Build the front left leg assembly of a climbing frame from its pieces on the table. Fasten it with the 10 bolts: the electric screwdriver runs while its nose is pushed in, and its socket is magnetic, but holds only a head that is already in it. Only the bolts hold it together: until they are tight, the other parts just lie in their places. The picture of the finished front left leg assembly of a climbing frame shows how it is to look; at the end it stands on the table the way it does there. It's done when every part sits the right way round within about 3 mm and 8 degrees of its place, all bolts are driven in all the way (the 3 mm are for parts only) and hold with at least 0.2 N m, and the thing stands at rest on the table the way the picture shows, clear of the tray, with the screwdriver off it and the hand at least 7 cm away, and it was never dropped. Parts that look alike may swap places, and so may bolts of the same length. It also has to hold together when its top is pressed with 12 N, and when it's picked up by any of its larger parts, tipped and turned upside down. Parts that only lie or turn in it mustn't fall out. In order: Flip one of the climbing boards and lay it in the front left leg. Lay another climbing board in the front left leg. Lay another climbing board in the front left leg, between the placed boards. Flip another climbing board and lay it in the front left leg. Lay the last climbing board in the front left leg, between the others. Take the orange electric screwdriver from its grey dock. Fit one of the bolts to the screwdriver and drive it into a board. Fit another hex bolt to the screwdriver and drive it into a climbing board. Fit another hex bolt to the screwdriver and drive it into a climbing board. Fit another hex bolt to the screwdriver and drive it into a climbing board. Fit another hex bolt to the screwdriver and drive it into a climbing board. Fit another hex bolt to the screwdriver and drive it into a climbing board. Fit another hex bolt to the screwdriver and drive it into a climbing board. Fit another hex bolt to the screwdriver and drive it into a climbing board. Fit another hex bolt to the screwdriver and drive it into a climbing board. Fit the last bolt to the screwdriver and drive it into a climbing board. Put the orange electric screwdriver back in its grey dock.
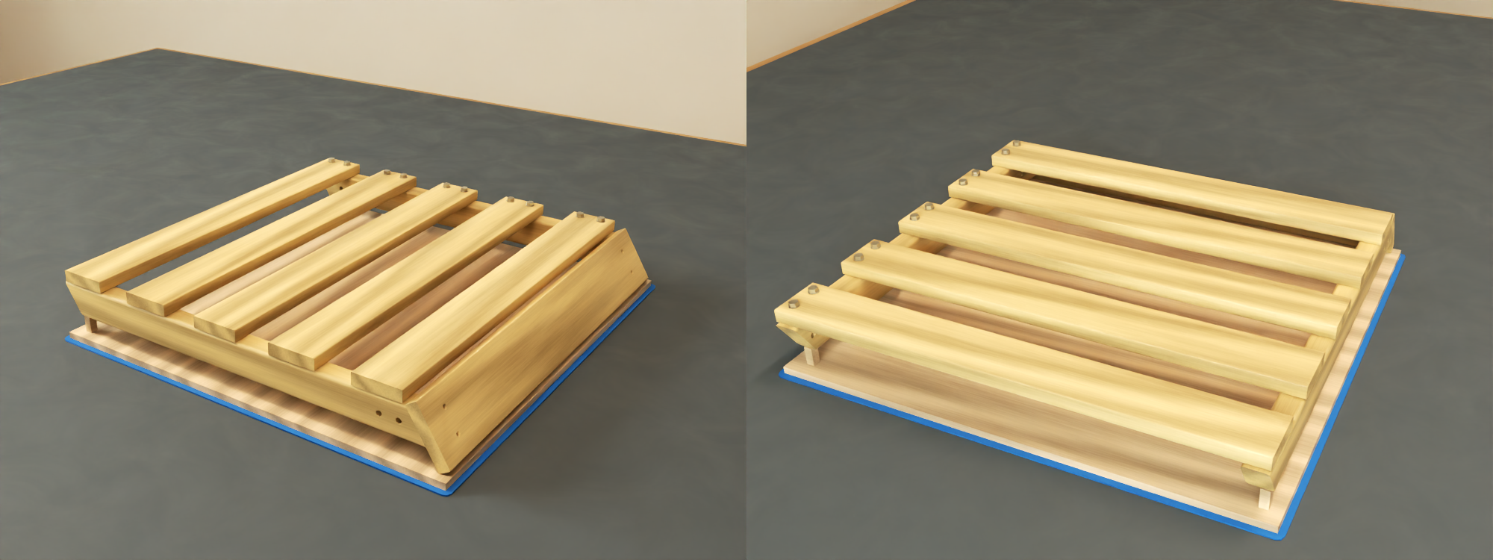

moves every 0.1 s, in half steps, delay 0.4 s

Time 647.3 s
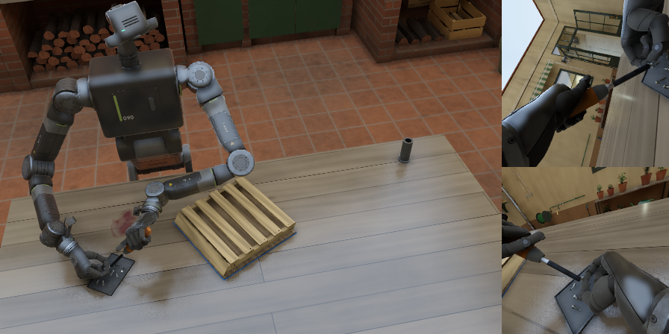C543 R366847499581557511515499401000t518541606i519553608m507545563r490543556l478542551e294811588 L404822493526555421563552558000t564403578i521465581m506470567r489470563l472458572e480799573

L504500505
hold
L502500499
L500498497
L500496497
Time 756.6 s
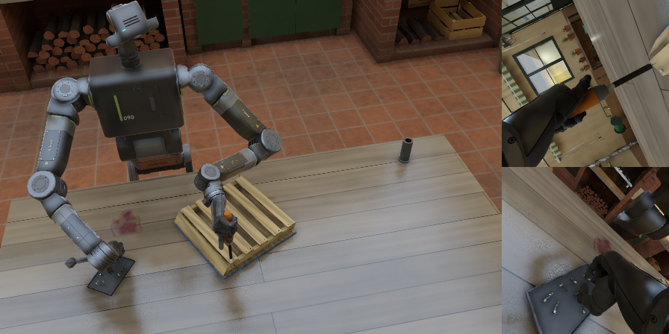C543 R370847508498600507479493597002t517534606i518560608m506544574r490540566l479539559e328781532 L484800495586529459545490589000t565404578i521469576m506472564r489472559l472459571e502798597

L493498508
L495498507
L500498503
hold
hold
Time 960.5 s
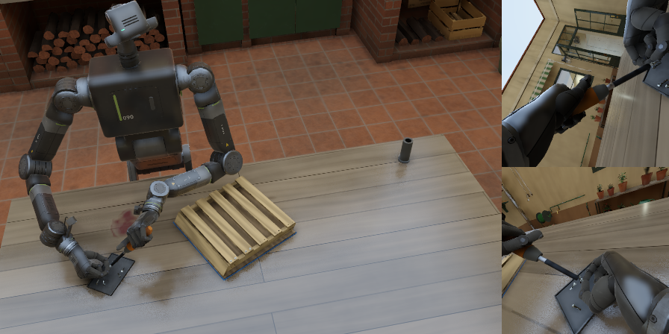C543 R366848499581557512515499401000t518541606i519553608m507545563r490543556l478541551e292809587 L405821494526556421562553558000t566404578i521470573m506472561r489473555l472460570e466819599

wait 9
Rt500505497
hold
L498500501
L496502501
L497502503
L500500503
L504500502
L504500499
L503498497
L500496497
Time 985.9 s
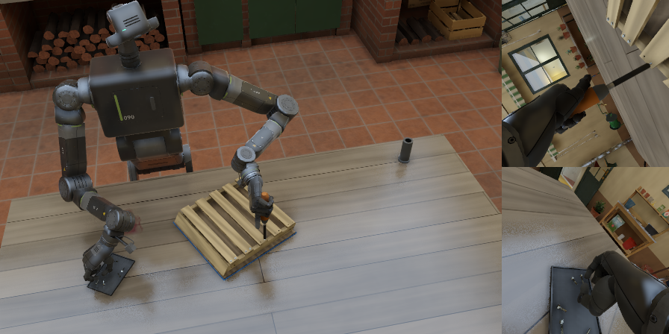C543 R360847494489599492421486440002t517534606i518560608m506543574r490540566l479539559e331817568 L512802515586531459546487588000t566404578i522470572m506472561r489473554l472460570e519784627

L503498510
L503496507
L501496502
L499498496
L497498493
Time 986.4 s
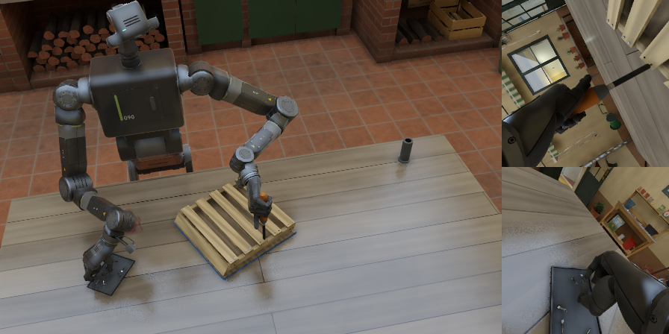C543 R360847494489599492421486440002t517534606i518560608m506543574r490540566l479539559e332817568 L511802515586530459546487588000t566404578i522470572m506472561r489473554l472460570e518785626

L497496493
L497496500
L498498504
hold
hold
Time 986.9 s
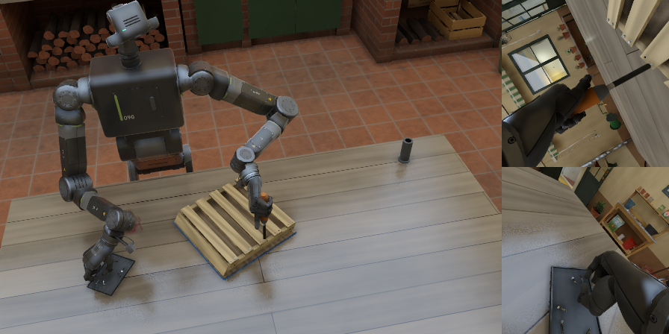C543 R360847494489599492421486440002t517534606i518560608m506543574r490540566l479539559e331817568 L512802515586531459546487588000t566404578i522470572m506472561r489473554l472460570e518785626

hold
hold
hold
hold
hold
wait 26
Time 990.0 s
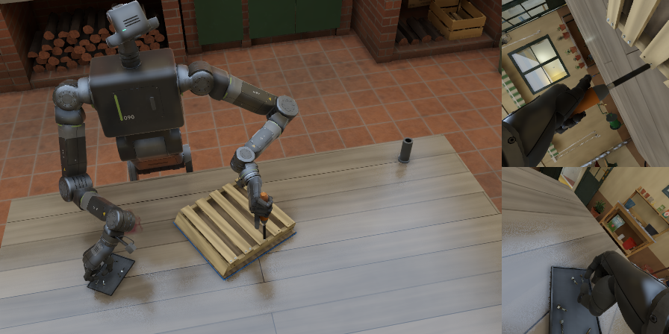C543 R360847494489599492421486440002t517534606i518560608m506543574r490540566l479539559e331817568 L512802515586530459546487588000t566404578i522470572m506472561r489473554l472460570e518784626

hold
hold
hold
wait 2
L497502500
L498508501
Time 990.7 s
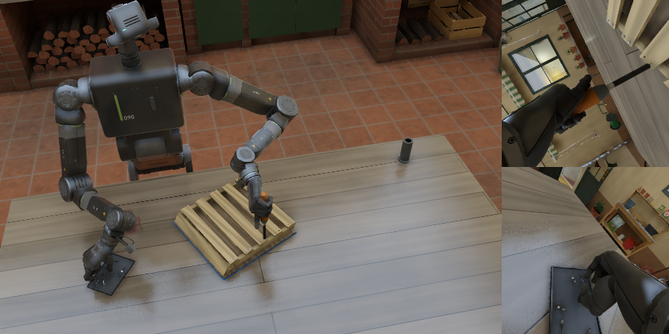C543 R360847494489599492421486440002t517534606i518560608m506543574r490540566l479539559e331817568 L512802515586530459546487588000t566404578i522470572m506472561r489473554l472460570e518784626

L498510501
L498510501
L500510500
L501510502
L501510502
L500510500
L500510500
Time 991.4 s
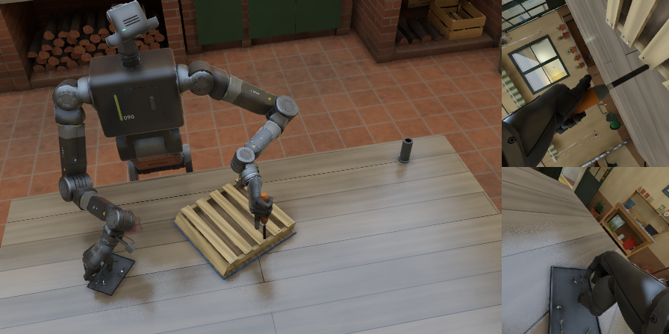C543 R360847494489599491421486440002t517534606i518560608m506543574r490540566l479539559e332817568 L512803515586531459546487588000t565404578i522470572m506472561r489473554l472460570e518785627

hold
hold
hold
hold
hold
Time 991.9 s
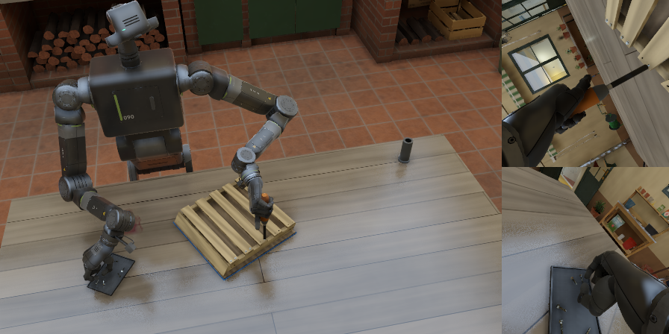C543 R360847494489599491421486440002t517534606i518560608m506543574r490540566l479539559e332817568 L512803515586531459546488588000t565404578i522470572m506472561r489473554l472460570e518785627

hold
hold
hold
L498510501
hold
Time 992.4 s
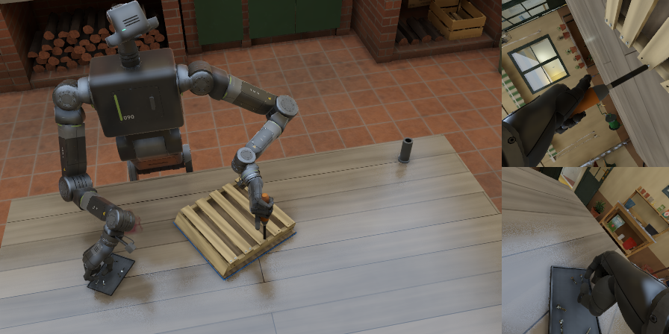C543 R360847494489599491421486440002t517534606i518560608m506543574r490540566l479539559e332817568 L512803515586531459546488588000t565404578i522470572m506472561r489473554l472460570e518785627

hold
hold
hold
hold
hold
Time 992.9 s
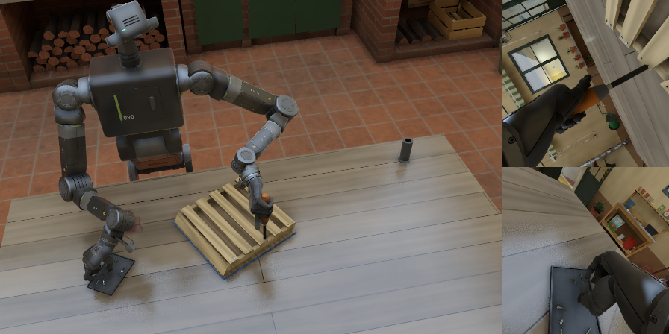C543 R360847494489599491421486440002t517534606i518560608m506543574r490540566l479539559e332817568 L512804515586531459546488588000t565404578i522470572m506472561r489473554l472460570e518785627

hold
hold
hold
L500510500
hold
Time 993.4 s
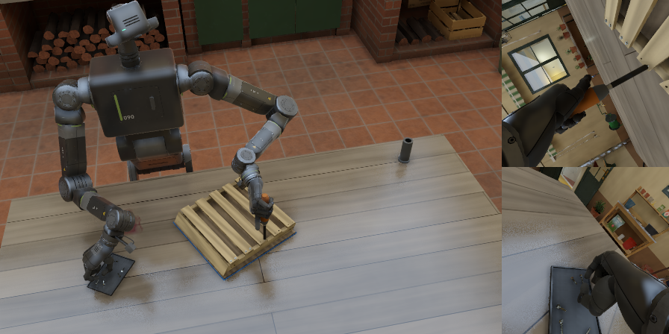C543 R360847494489599491421486440002t517534606i518560608m506543574r490540566l479539559e332817568 L512804515586531459546488588000t565404578i522470572m506472561r489473554l472460570e518785627

hold
hold
hold
hold
hold
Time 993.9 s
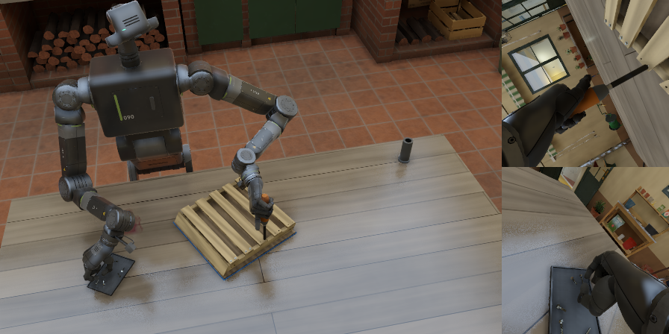C543 R360847494489599491421486440002t517534606i518560608m506543574r490540566l479539559e332817568 L512804515586531459546488588000t565404578i522470572m506472561r489473554l472460570e518785627

hold
hold
hold
L498510501
hold
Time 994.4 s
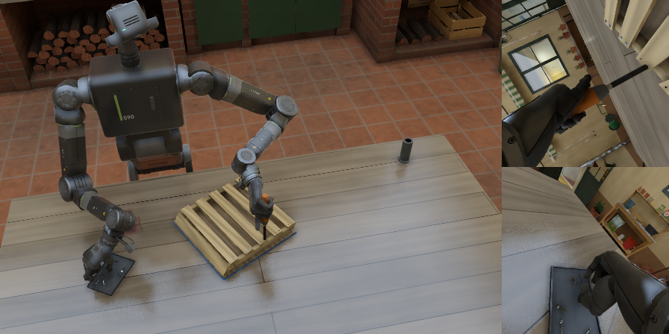C543 R360847494489599491421486440002t517534606i518560608m506543574r490540566l479539559e332817568 L512804515586532459546488588000t565404578i522470572m506472561r489473554l472460570e518785627

hold
hold
hold
hold
hold
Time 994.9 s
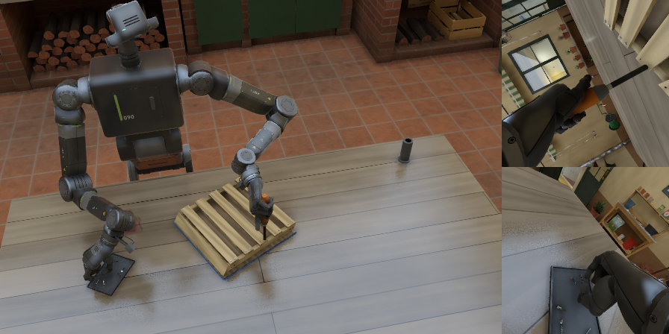C543 R360847494489599491421486440002t517534606i518560608m506543574r490540566l479539559e332817568 L512804515586531459546488588000t565404578i522470572m506472561r489473554l472460570e518785627

hold
hold
L500510500
hold
hold
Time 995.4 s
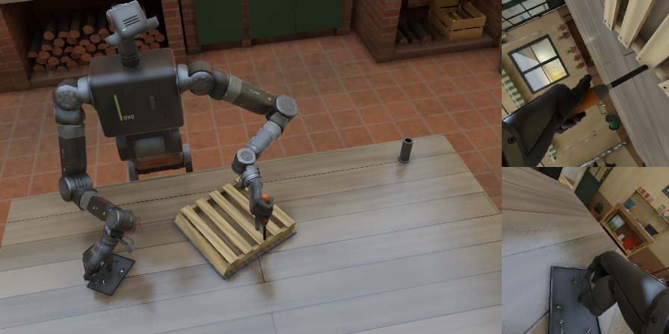C543 R360847494489599491421486440002t517534606i518560608m506543574r490540566l479539559e332817568 L512804515586531459546488588000t565404578i522470572m506472561r489473554l472460570e518785627

hold
Ll500500498
hold
hold
hold
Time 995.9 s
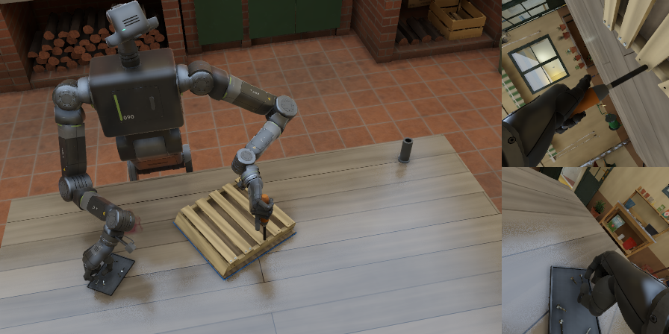C543 R360847494489599491421486440002t517534606i518560608m506543574r490540566l479539559e332817568 L512805515586531459546488588000t565403578i522470572m506472561r489473554l472460569e518785627

hold
hold
hold
hold
hold
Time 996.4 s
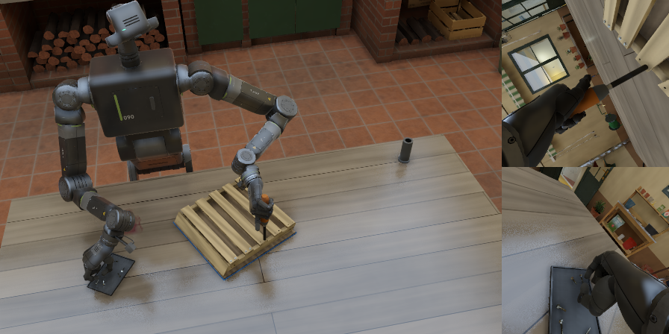C543 R360847494489599491421486440002t517534606i518560608m506543574r490540566l479539559e332817568 L512805515586532459546488588000t565404578i522470572m506472561r489473554l472460569e518785627

hold
hold
hold
hold
hold
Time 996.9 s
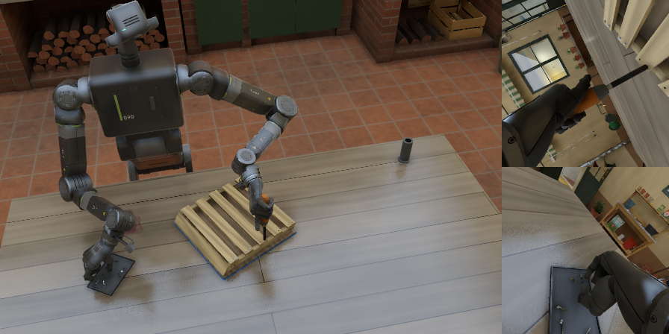C543 R360847494489599491421486440002t517534606i518560608m506543574r490540566l479539559e332817568 L512805515586532459546488588000t565404578i522470572m506472561r489473554l472460569e518785627

hold
hold
hold
hold
hold
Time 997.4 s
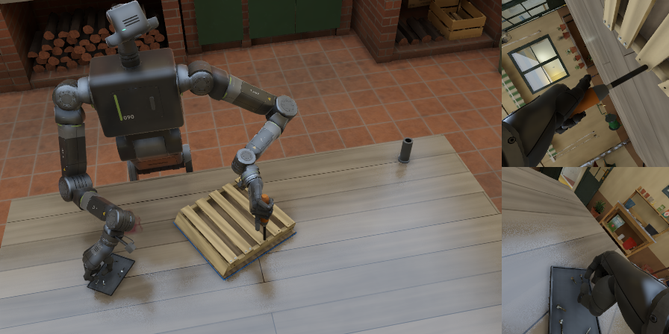C543 R360847494489599491421486440002t517534606i518560608m506543574r490540566l479539559e332817568 L512805515586532459546488588000t565404578i522470572m506472561r489473554l472460569e518785627

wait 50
R500500497502502499500
R503504495503504497500 L497506500
R507508489502508496500 L497500500
R507514484503510495500 L496494498
R507518484505510493500 L494488499
R506518488503508495500 L494484499
R502514496500506497500 L497476500
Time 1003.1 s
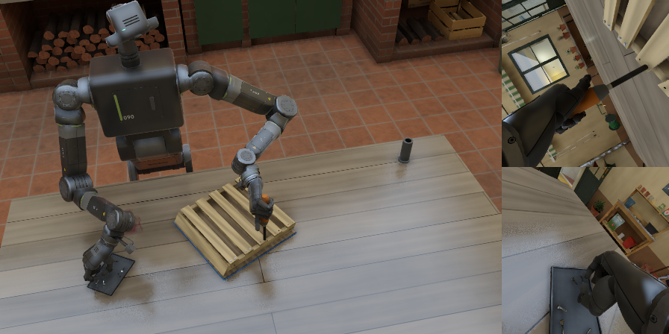C543 R360847494490599493420488441002t517534606i518560608m506543574r490540566l479539559e332817567 L512805515586531459546488588000t565404578i522470572m506472561r489473554l472460569e518785627

R499508498 L497464500
L497462503
L498468501
L498478501
L498488501
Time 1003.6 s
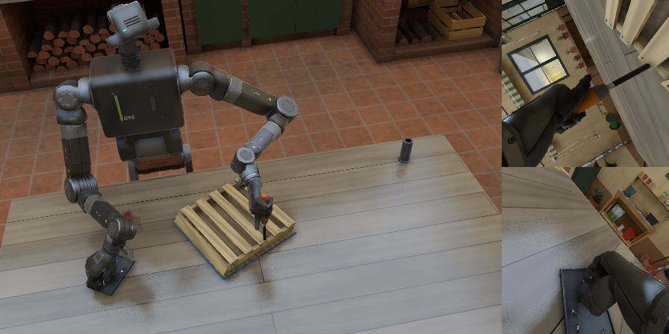C543 R362851491493600496416492447002t517534606i518560608m506543574r490540566l479539559e337816566 L512802515586530459546487588000t566404578i522470572m506472561r489473554l472460569e518785626

hold
L497496500
hold
hold
R498500501
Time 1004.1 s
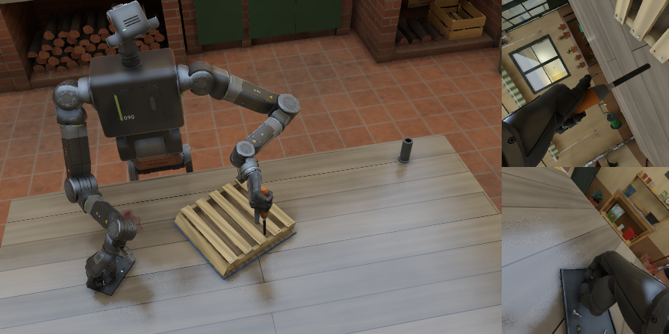C543 R362852491494600495416492447002t517534606i518560608m506543574r490540566l479539559e337816566 L512796515586530459546487588000t566404578i522470572m506472561r489473554l472460569e520782626

R498502501
hold
R498502501
hold
Rt501501501i500499500
R497502500t501501500
Rt501503499i501497499m500500498r500500498l500500499
Rt501505498i501495498m500500497r500500497l500500497
